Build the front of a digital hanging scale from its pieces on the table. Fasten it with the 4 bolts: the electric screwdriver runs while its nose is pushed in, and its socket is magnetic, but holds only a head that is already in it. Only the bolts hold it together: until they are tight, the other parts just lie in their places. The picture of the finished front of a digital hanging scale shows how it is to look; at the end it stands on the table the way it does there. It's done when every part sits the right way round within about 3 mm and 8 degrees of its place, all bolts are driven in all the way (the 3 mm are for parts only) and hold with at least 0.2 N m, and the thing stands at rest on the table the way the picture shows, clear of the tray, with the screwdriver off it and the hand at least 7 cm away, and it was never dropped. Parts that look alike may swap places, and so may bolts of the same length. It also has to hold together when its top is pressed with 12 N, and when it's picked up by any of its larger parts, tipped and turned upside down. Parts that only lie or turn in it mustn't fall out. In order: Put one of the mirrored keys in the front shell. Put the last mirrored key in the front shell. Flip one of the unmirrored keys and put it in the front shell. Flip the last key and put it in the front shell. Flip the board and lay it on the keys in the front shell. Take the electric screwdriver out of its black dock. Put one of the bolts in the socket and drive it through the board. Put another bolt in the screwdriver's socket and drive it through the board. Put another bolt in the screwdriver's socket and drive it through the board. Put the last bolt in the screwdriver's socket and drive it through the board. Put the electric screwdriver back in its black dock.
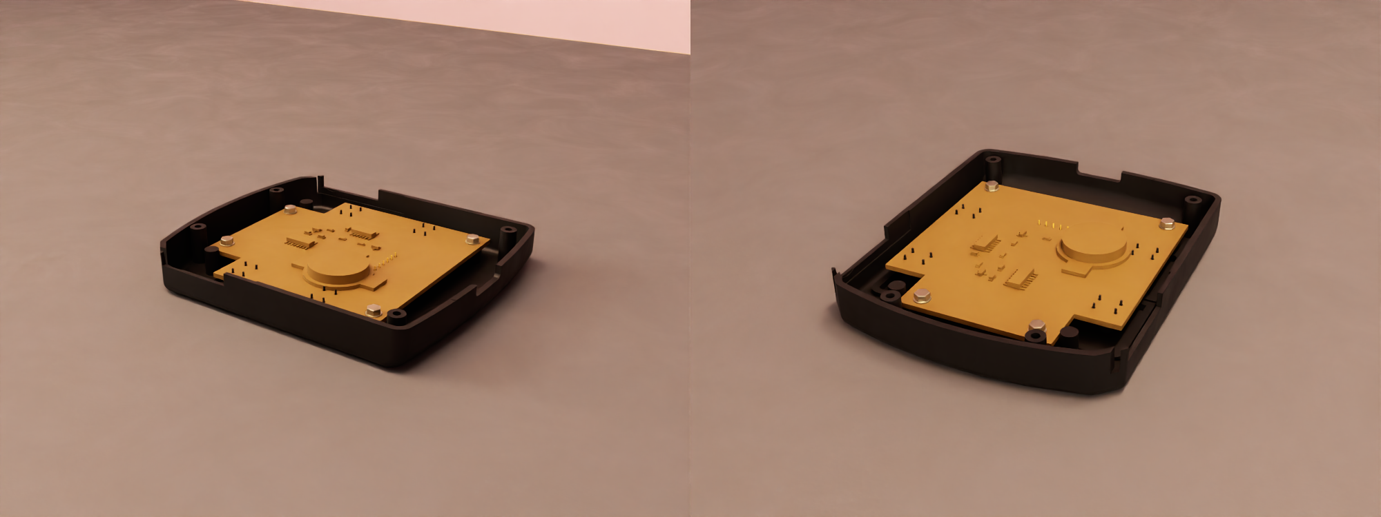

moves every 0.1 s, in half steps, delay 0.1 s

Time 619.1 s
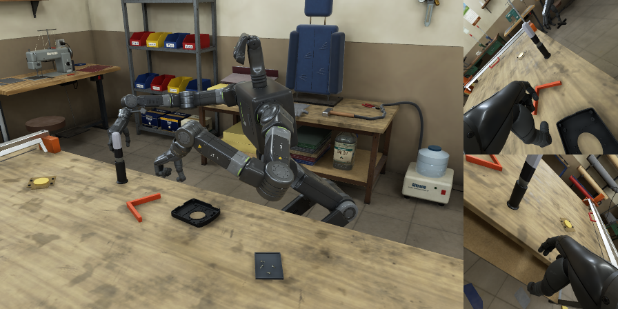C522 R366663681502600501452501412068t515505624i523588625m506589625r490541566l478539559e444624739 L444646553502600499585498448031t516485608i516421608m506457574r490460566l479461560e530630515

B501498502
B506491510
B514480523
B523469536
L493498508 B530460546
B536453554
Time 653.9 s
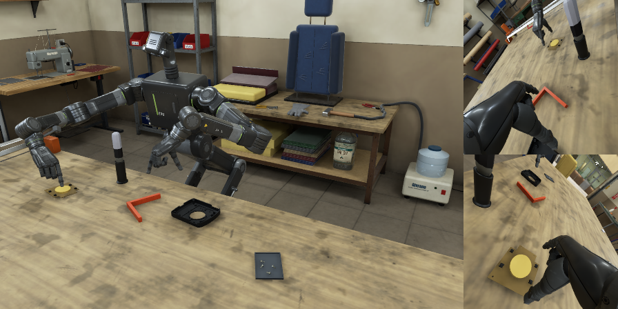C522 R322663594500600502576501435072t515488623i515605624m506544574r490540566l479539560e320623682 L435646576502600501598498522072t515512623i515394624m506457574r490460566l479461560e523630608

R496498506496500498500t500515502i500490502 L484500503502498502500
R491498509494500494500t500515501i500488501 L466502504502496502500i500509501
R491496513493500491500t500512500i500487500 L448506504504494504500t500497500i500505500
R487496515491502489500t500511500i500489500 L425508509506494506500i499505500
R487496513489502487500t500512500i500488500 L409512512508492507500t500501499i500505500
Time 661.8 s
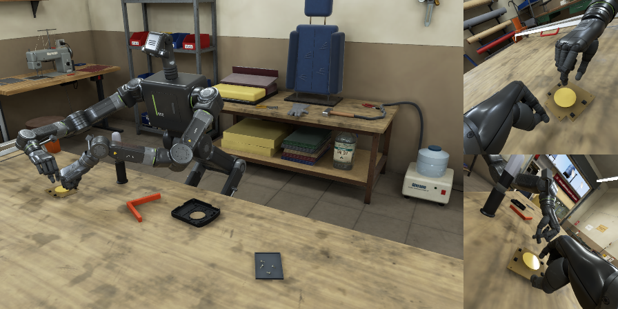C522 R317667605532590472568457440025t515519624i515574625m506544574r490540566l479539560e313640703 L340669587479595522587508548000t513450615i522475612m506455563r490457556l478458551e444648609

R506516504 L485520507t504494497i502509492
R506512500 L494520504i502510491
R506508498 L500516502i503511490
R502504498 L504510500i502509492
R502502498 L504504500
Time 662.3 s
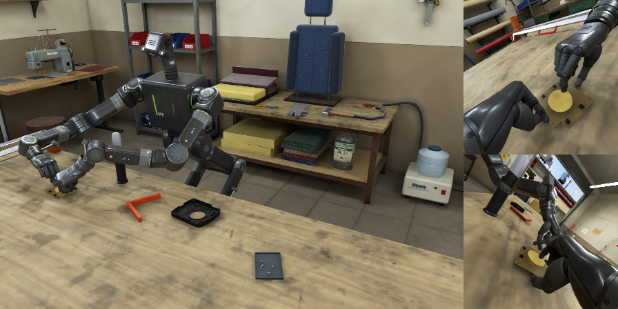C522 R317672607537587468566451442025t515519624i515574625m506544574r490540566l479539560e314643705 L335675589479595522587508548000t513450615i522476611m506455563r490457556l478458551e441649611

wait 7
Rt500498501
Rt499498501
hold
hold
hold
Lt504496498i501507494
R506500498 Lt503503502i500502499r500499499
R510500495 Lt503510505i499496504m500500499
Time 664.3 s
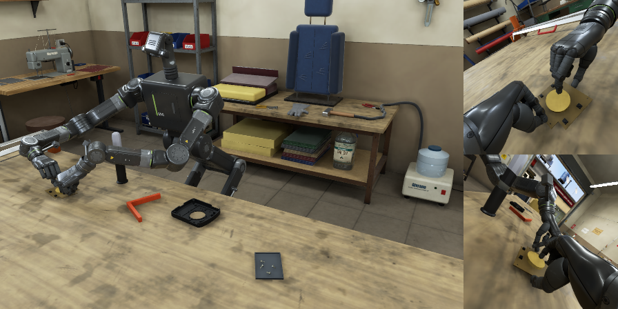C522 R319672605537587468566451442026t514518625i515574625m506544574r490540566l479539560e315644703 L335675589479595522587508548000t510458619i519472614m506455562r490456555l478458550e441650611

R519498487i500499500 Lt505513504i497488507
R519498485t501505499i500497500l500500499 Lt505513504i497487508
R519494483t501510499i500494500m500500497r500500497l500500497 L504498498t506512503
R519488485t502511499i501493499l501500497
R515480487t501509499m500500497r500500497 L506500496t506511503
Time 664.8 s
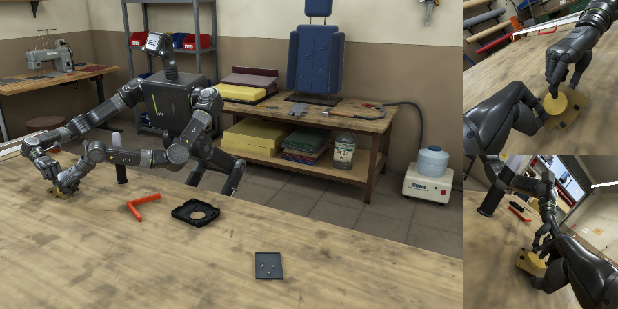C522 R323672602537587468566452442024t514519624i515571625m506544573r490540565l479539559e316644700 L335675589479595522587509548000t509464620i520468617m506455563r490456555l478458550e441650611

R515478489t501508499i501494499m500500497r500500497l501501498 L508502497i498490505e506494496
R515478489t500504500i499498500m500500497r500500497l500500498 L510502495t506511503
R517478489t500505500i500497500m500500497r500500497l500500498 L510504495t506511503
R515480489t500501500i499500500m500500497r500500497l500500498 L510506495
R515480489t500502499i500499499m500500497l500501498 L508504495
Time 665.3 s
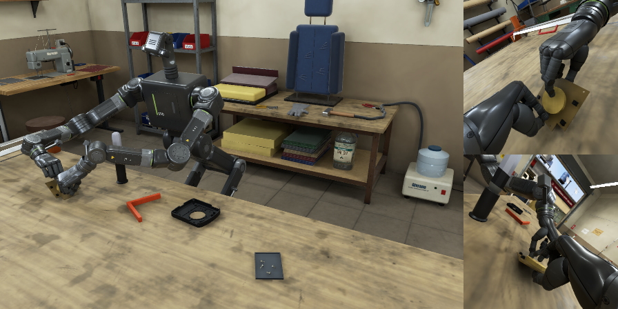C522 R326668599537587468566451442011t515528624i516564624m506544568r490540561l479540555e317642698 L336675588479595522587508548000t509465621i520468617m506455563r490456555l478458550e443649610

R515480489t500500499i500501500m500500497r500501498l500501498 L508502497
R515482491t500502499i500499500m500501498 L508500499
R513482493t500499500i500501500r500501499l500501499 L508498499
R510484495t500502500i500499500r500501499e499490492 L512494497
R508486495i500499500r500501499 L516490495
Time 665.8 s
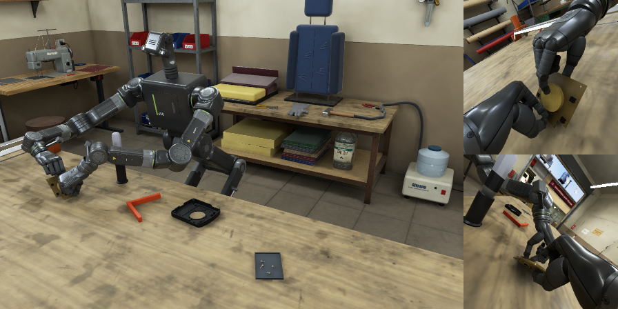C522 R328664596537587468566451442010t516529623i516564624m506544564r490541558l479541552e317641697 L338675587479595522587508548000t511472622i520465619m506455563r490456555l478458550e444649610

R506490496t500505500i500496500m500500499r500501499l500500499 L531478492
R504494500t500505499i500496499r499501499 L545466491
Rt500505499i500496499r499501499 L551462489
Rt500504499i500496499 L545466493
L526478496
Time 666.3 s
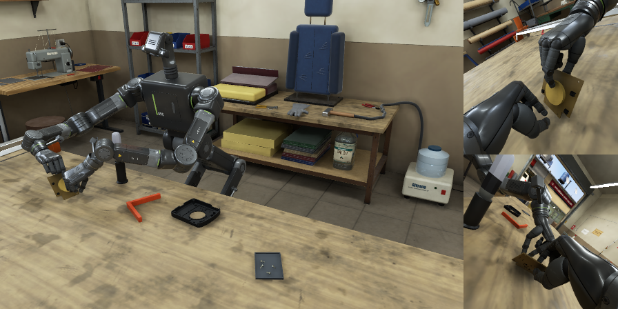C522 R329662595537587468566451442004t516533623i516560623m506545563r490542556l478541551e317640696 L345670585479595521587509548004t515475623i518458622m506455563r490456555l478458550e451649607

L512490499
Rt500503500i500498500
hold
Ri500497500
Rt500504499i500496499
hold
Ri501496499
Rt501505499
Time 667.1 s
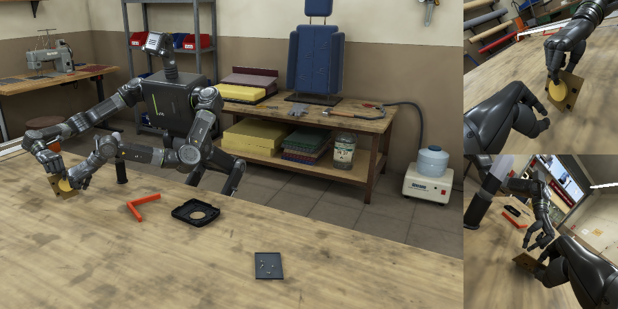C522 R329662595537587468566451442002t515535623i516558624m506545563r490543556l478541551e317640696 L348668584479595522587508548004t515475623i518458622m506455563r490456555l478458550e453649606

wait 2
Ri500495499
Rt500506498i500494498 Lr500501500l500500501
R504494500502500502500t500508497i501491497 L506494500t500499500i499495501m500501502r500502502l500501501
R504490498506500506500t501509497 L510490499t500497501i498485503m500501506r500504504l501501503
R504484498509500511500 L520484493t500496501i497477504m500502508r500501506l501502507
R504480498513500515500 L529480490t500496501i498482501m500501508r500501504l500501505
R504476498517500519500 L535476488m500500503r500500503
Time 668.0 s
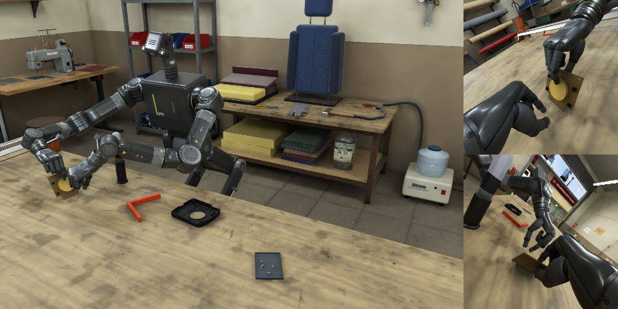C522 R329661595534589471567455441001t515536623i516558624m506545563r490543556l478541551e316638696 L350667584479595522587508548007t515473624i516445625m506457569r490460560l479460554e454649605

R504474498519500521500 L537476486m500500502r500500502l500500502
R504472498520500523500 L537476486m500499502r500500502
R504472498520500523500 L535476486r500500502
R504472498520500523500 L535476486r500500502l500500501
R502474500519500521500 L535476484r500500502
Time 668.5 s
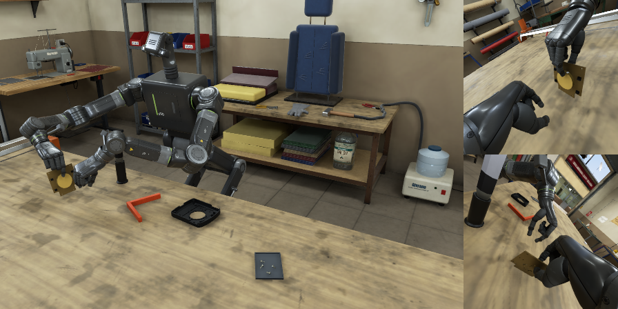C522 R329656595518597485573477436000t516536623i516558624m506545563r490543556l478541551e315629691 L358662580479595522587508548010t515471625i515435625m507456574r490460564l478460558e460648603

R504476500517500519500 L535478486
R506476498515500517500 L531478488l501501501
R506480498513500515500e510464477 L525482492
R504486500509500511500 L516486495
R502490500506500506500 L508492499
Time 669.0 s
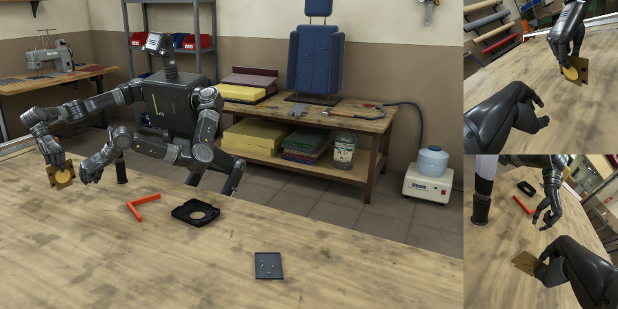C522 R330651595503600499575497434000t516536623i516558624m506545563r490543556l478541551e317620685 L365657577479595522587509548010t515471625i515435625m507456574r490460566l479461560e466646601

hold
L502498502
hold
hold
hold
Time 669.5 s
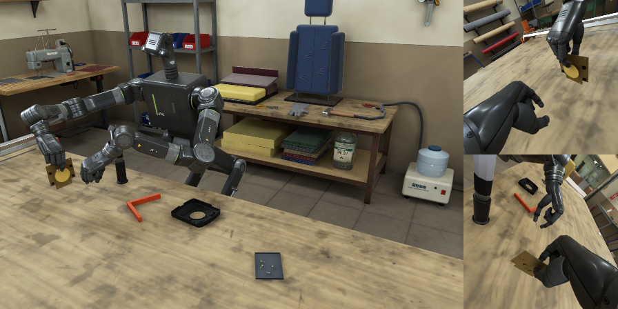C522 R330650594500600502575501434000t516536623i516558624m506545563r490543556l478541551e317618684 L366656577479595522587508548010t515471625i515435625m507456574r490460566l479461560e466646600

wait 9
Ri501491497
hold
hold
hold
hold
hold
hold
Rt501508498
hold
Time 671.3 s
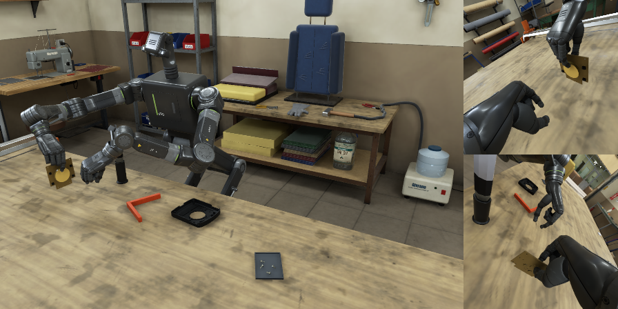C522 R330650594500600502575501434000t516536623i516558624m506545563r490543556l478541551e317618684 L366656577479595522587508548010t515471625i515435625m507456574r490460566l479461560e467646601

hold
Rt501509498
Ri501490497
Rt501509497i502490497
Ri502489497
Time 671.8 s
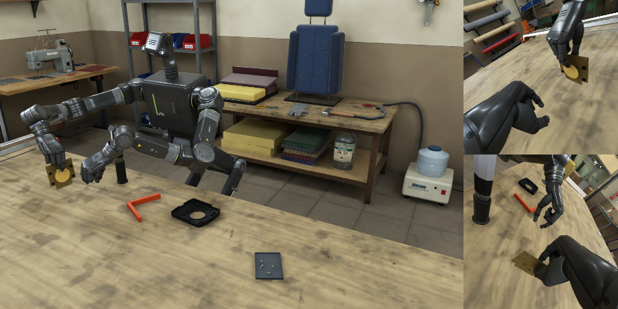C522 R330650594500600502575501434000t516536624i516558624m506545563r490543556l478541551e317618684 L366656577479595522587508548010t515471625i515435625m507456574r490460566l479461560e467646601

Rt501510497i502489496
hold
hold
hold
hold
hold
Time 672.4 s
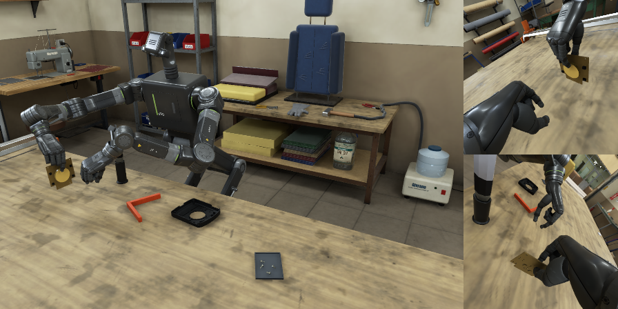C522 R330650594500600502575501434000t515536624i516557624m506545563r490543556l478541551e317618684 L366656577479595522587508548010t515471625i515435625m507456574r490460566l479461560e467646601

hold
hold
hold
Rt502511497
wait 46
Rt501511496
hold
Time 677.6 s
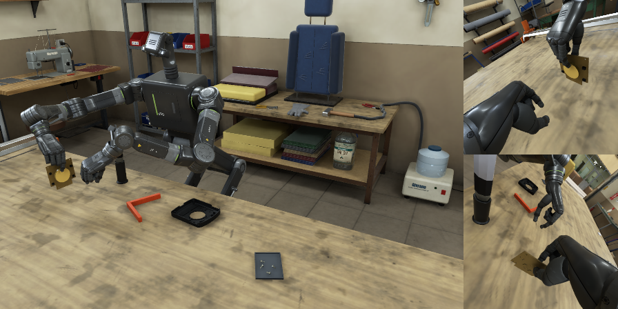C522 R330650594500600502575501434000t516536624i516558624m506545563r490543556l478541551e317618684 L366656577479595522587508548010t515471625i515435625m507456574r490460566l479461560e467646601

hold
hold
hold
Rt501510497
hold
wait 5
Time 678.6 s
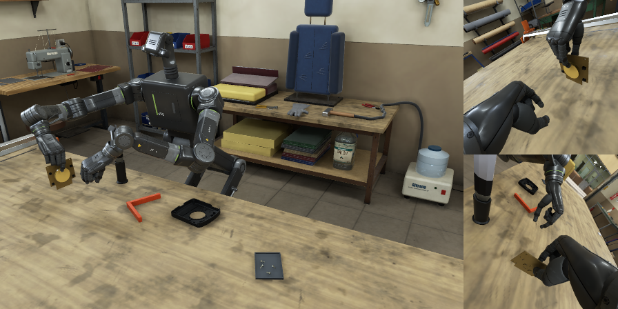C522 R330650594500600502575501434000t516536624i516558624m506545563r490543556l478541551e317618684 L366656577479595522587508548010t515471625i515435625m507456574r490460566l479461560e467646601

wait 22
R502496504
R499490510500502500500 L508496503
R497480516500504500500 L516496501498500500500
R492464526500508500500 L526494502
R492450534500510500500 L536492500496500498500
R483436543500514500500 L550490501494500496500
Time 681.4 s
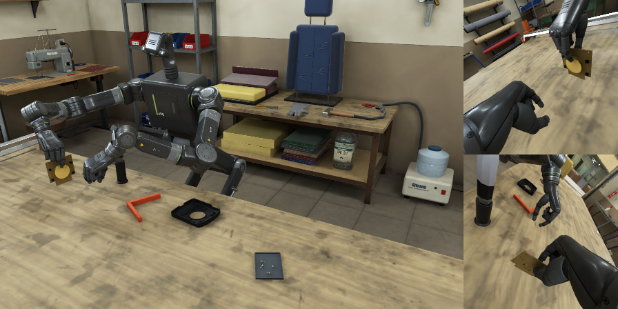C522 R329647597500600502573501432000t516536624i516558624m506545563r490543556l478541551e315617686 L368656576479595521587509548010t515471625i515435625m507456574r490460566l479461560e469646600

R481430551500516500500 L560490502494500494500
R480428555500516500500 L566490504494500494500
R482428559500516500500 L568486505494500494500
R482430557500516500500e477470549 L568486505492500493500
R482432555500518498500 L566486500494500494500
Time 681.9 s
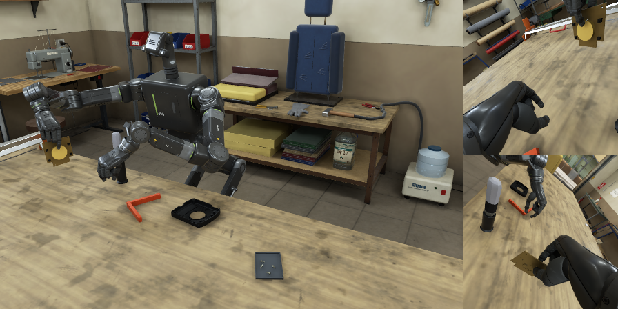C522 R324632608500600501564501423000t516536624i516558624m506545563r490543556l478541551e309612698 L382654577483597516587507548010t515471625i515435625m507456574r490460566l479461560e480646600

R482430553500518498500 L566488500494500494500
R483426551500516500500 L568488499494500494500
R481424551502516500500 L566486500494500494500
R481422551502516500500 L568486501494500494500
R481426551500516500500 L568488503495500492500
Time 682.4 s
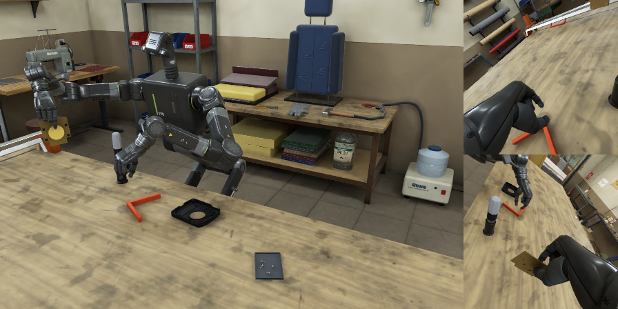C522 R319614622501600501551501414000t516536624i516558624m506545563r490543556l478541551e304605708 L400651576488599510588505548010t515471625i515435625m507456574r490460566l479461560e493643600

R481426549500516500500e494464532 L570488503495498492500
R481430549500516500500 L570488503495498492500e559476510
R479428549500518500500 L570488503494500494500
R479430549500518500500 L570486501494500494500
R479430549502516500500 L570488501495500492500
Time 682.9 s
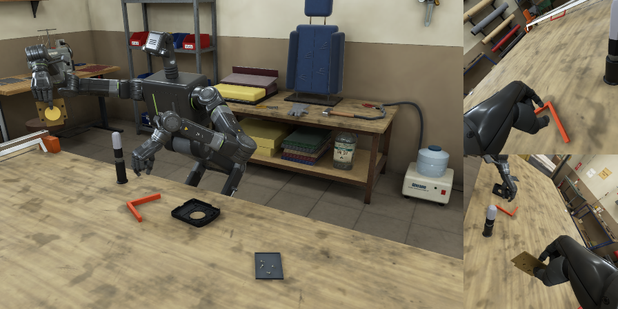C522 R315598632501600501540501408000t516536624i516558624m506545563r490543556l478541551e303597716 L415648577494600506587503549010t515471625i515435625m507456574r490460566l479461560e508638603

R479428551502516500500 L566486498497500492500
R479426551500516500500 L562488498497500492500
R485434545500516500500t501511496 L550488499496500494500
R489444537500512500500 L540492501
R494458528500508500500i501490497 L528494500498500496500
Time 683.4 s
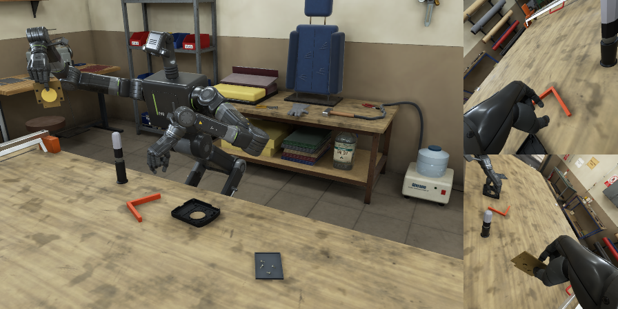C522 R309581645501600501526501403000t516536624i516558624m506545563r490543556l478541551e304590721 L431646576500600502587499549010t515471625i515435625m507456574r490460566l479461560e520632607

R495472518500506500500 L518496499
R497486510 L510496501
Rt501510497i502488496
hold
R502496502
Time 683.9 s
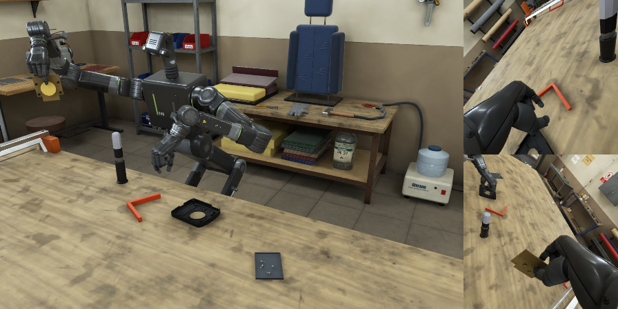C522 R308576648501600501523501403000t516536624i516558625m506545563r490543556l478541551e304587722 L434645576501600501587498549010t515471625i515435625m507456574r490460566l479461560e524630609

Ri502489496
hold
hold
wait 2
B500501500
B499505499
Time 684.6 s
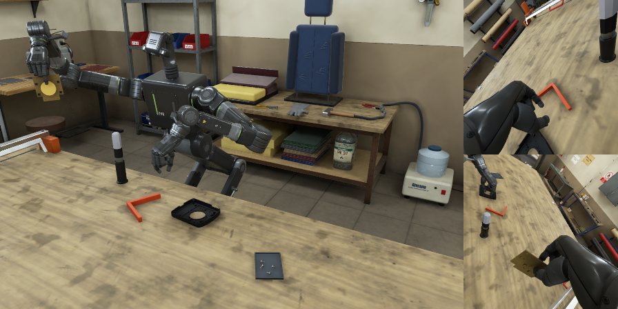C522 R308576648501600501523501403000t516536624i516558625m506545563r490543556l478541551e304587721 L434645576501600501587498549010t515471625i515435625m507456574r490460566l479461560e524630609

B498512497
R504496502500500502500 B497520495
B496527493
B495533492
B494540490
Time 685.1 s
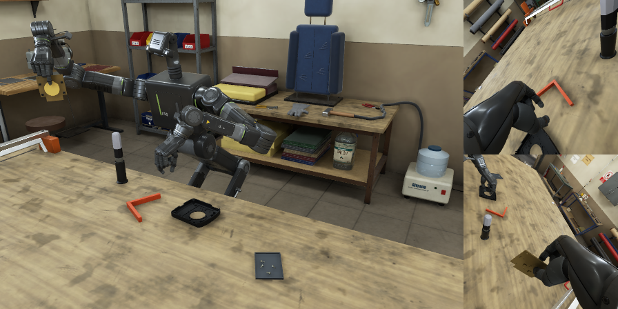C522 R314576647501600501521501402000t516536624i516558625m506545563r490543556l478541551e311587720 L439645573501600501588498548010t515471625i515435625m507456574r490460566l479461560e529630605

L502498500 B493546489
R504498500 B493551487
B492556486
B492560485
Rt500510497 B491565484
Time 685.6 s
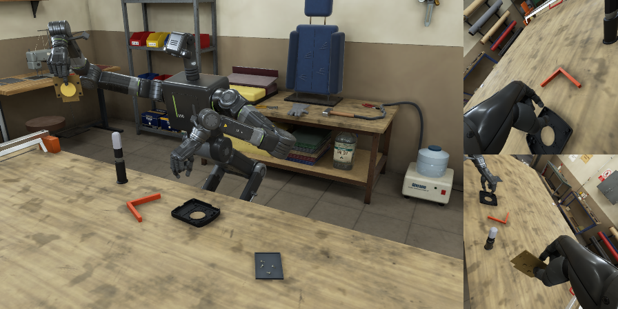C522 R333576642501600501517501402000t516536624i516558625m506545563r490543556l478541551e333587715 L455645563501600501590498544010t515471625i515435625m507456574r490460566l479461560e546630591

B490569483
B490571483
B490574482
Rt501510497 B490575481
B490574482
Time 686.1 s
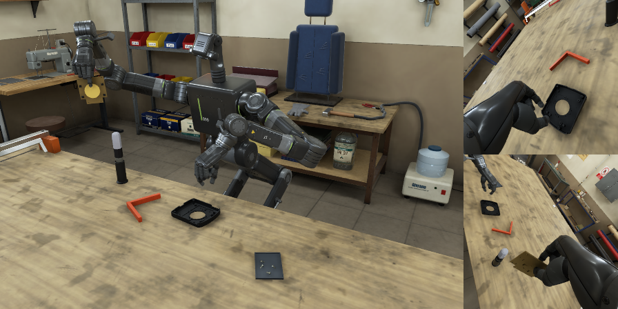C522 R361576633501600501511501401000t515536624i516558625m506545563r490543556l478541551e366587706 L478645547502600501592498538010t515471625i515435625m507456574r490460566l479461560e571630569

B490574482
B489575482
B489573482
B490570483
B491567483
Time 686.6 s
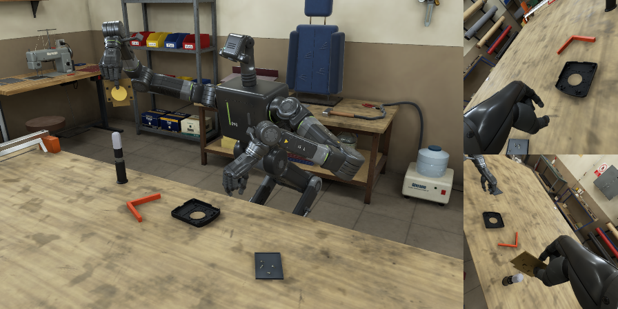C522 R388576622501600501505501400000t515536624i516558625m506545563r490543556l478541551e400587694 L500645529502600501594498533010t515471625i515435625m507456574r490460566l479461560e596630544

B491565484
Rt502510497 B491561485
B492557486
B493551487
B494546489
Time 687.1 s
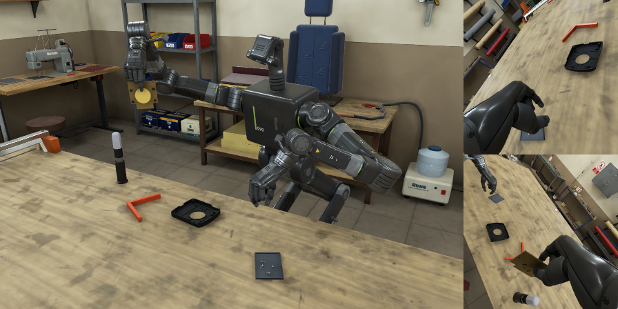C522 R416576609501600501499501400000t516536624i516558625m506545563r490543556l478541551e428587682 L521645510501600501596498527010t515471625i515435625m507456574r490460566l479461560e616630522

B494539490
B495532492
B496526493
B497519496
Rt501510497 B498512497
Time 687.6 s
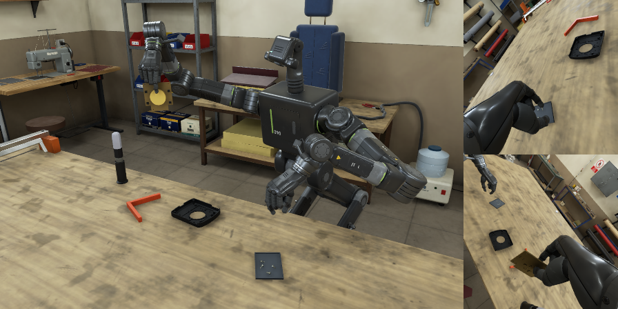C522 R430576602501600501496501400000t516536624i516558625m506545563r490543556l478541551e445587675 L532645499501600501597498524010t515471625i515435625m507456574r490460566l479461560e627630507

hold
hold
hold
hold
hold
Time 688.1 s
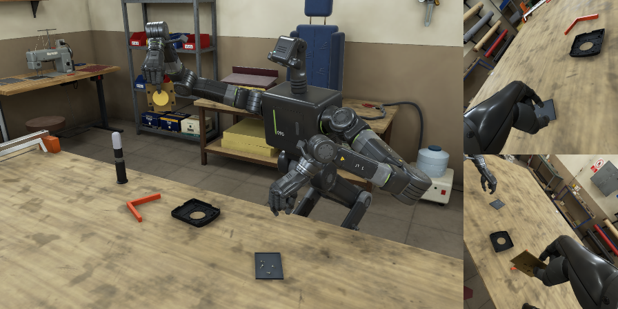C522 R432576601501600501495501400000t516536624i516558625m506545563r490543556l478541551e448587673 L533645498502600501597498523010t515471625i515435625m507456574r490460566l479461560e628630505

hold
hold
hold
hold
hold
hold
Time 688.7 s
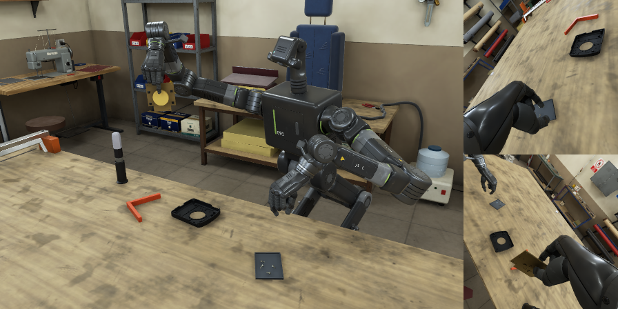C522 R432576601501600501495501400000t516536624i516558625m506545563r490543556l478541551e448587673 L533645498502600501597498523010t515471625i515435625m507456574r490460566l479461560e629630505

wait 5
Rt500510497
hold
hold
hold
Rt501510497
hold
hold
hold
R504502498500504500500
R506508494500508498500
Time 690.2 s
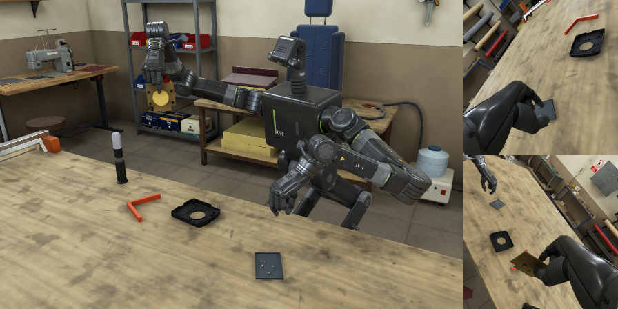C522 R432576601501600501495501400000t515536624i516558625m506545563r490543556l478541551e448587673 L533645498502600501597498523010t515471625i515435625m507456574r490460566l479461560e629630505

R511518489502514496500
R513526483504522494500
R518534477505530492500
R520538471505536490500
R524542470505538488500t502510497
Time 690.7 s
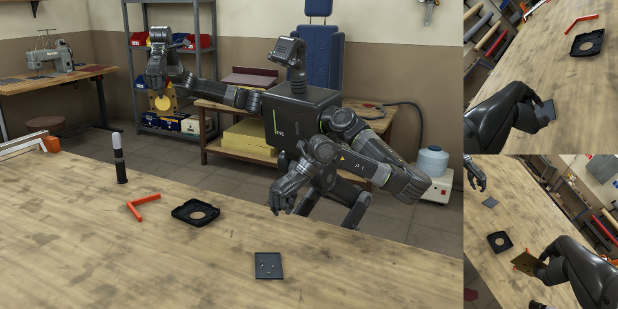C522 R434581598505600503481504402000t515536624i516558625m506545563r490543556l478541551e447589674 L533645498502600501597498523010t515471625i515435625m507456574r490460566l479461560e629630505

R526544472507540488500
R526546472507540490500
R526546470507540490500
R524546468505538488500
R522548467505540488500
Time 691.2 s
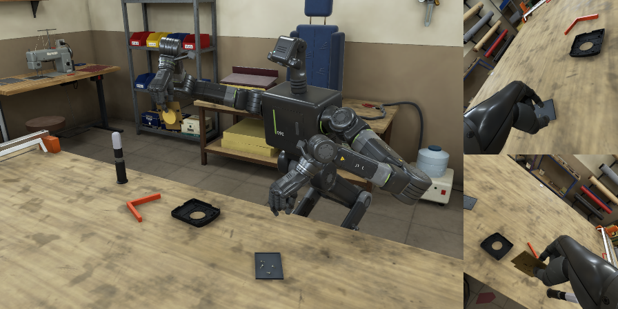C522 R440592591514599504451511413000t516536624i516558625m506545563r490543556l478541551e447591672 L533645498502600501597498523010t515471625i515435625m507456574r490460566l479461560e629630505

R520546467507540490500t501510497e497500478
R524546470507540490500 Le500500500
R524544470507538490500
R526540472505540488500
R524548472507540488500
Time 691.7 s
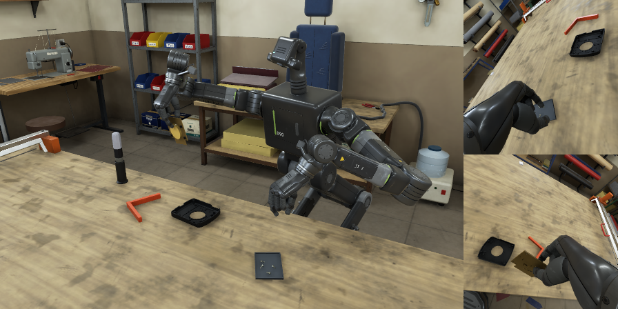C522 R446604582524597503427520434000t516536624i516558625m506545563r490543556l478541551e446591666 L533645497501600501597498523010t515471625i515435625m507456574r490460566l479461560e629630505

R522548469507540488500
R522548469507538490500
R522546469505540490500
R524544472505540490500
R526544472507540488500e505496460
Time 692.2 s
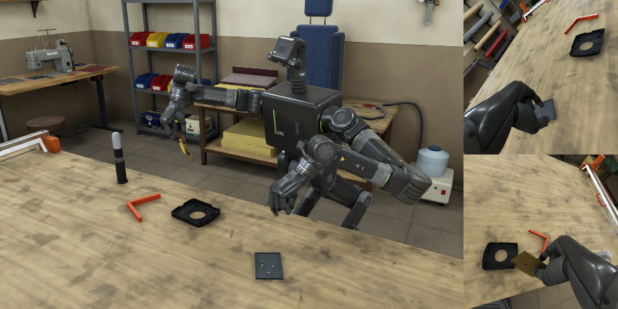C522 R451616575533594498412530462000t516536624i516558625m506545563r490543556l478541551e446593657 L533645497502600501597498523010t515471625i515435625m507456574r490460566l479461560e629630505

R524544472507538488500
R524544472507540488500
R522546473507540488500i502489496e505510458
R524548474505540490500e507502460
R522546473505538490500e508494464
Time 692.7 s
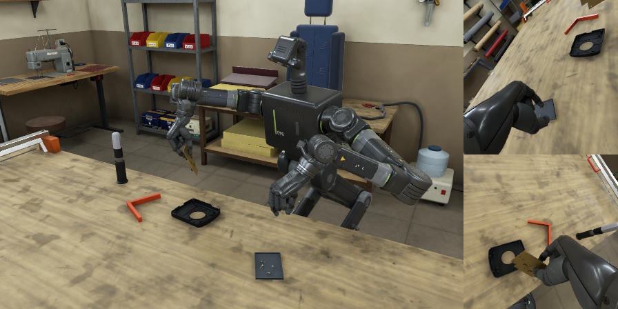C522 R458627567540591491408540495000t516536624i516558625m506545563r490543556l478541551e447594647 L534645497502600501597498523010t515471625i515435625m507456574r490460566l479461560e629630505

R524544476505538490500
R524546474507540488500
R526548472507540488500
R524548470507540488500
R522548471505540490500
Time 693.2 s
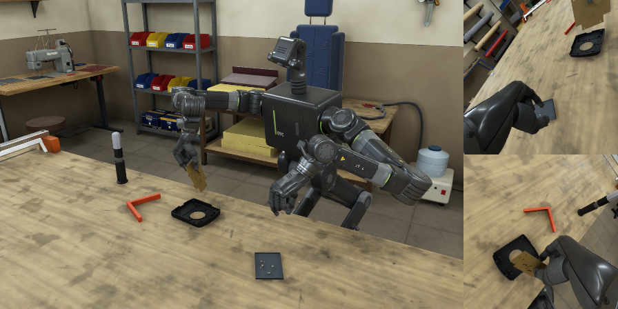C522 R463639560543588481416547526000t516536624i517558625m506545563r490543556l478541551e449596637 L534645498502600501597498523010t515471625i515435625m507456574r490460566l479461560e629630505

R520542477505536490500e512518465
R517534481505530492500
R515524485503524492500
R511518491502516494500
R504508494500508498500
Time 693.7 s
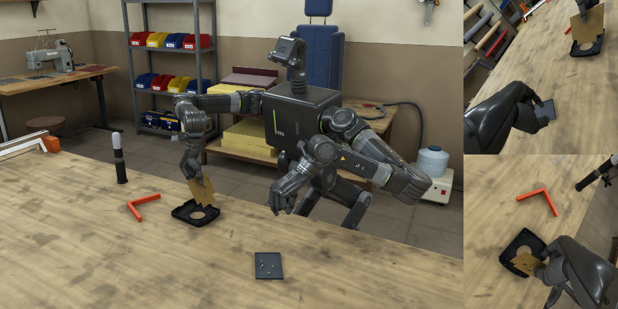C522 R468649553543586473430551550000t516536624i517558625m506545563r490543556l478541551e452601629 L534645498502600501597498523010t515471625i515435625m507456574r490460566l479461560e629630505

R500502500500504500500
hold
hold
hold
hold
